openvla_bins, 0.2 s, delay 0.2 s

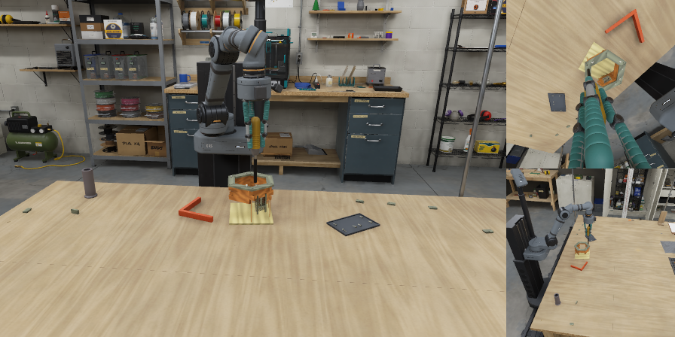R 7 -81 1180, 2 94 34, -97 -6 24, 30. Base. Camera 595, 0 -94 -33

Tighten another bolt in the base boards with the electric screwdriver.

129 129 128 128 128 128 40 128 128 128
